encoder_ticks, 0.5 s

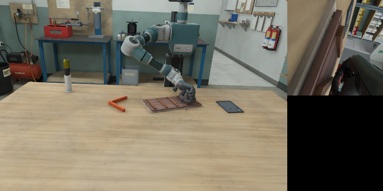R joints 81 36 -120 112 -17 -51 38, 575 -18 27, 86 -20 -47, 23 97 0, 0, tips 18 40 106, 19 52 108, 7 44 71, -10 40 64, -21 39 57. Torso joints 609. Base. Camera 1688 -298 527, -92 3 -38, 1 100 4
2968,2463,684,3324,1859,1471,2476,0,18,40,106,19,52,108,7,44,71,-10,40,64,-21,39,57,609,0,0,2048

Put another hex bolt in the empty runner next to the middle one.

2979,2468,687,3336,1873,1470,2467,0,18,41,105,19,51,107,7,44,71,-10,40,64,-21,39,57,609,0,0,2048
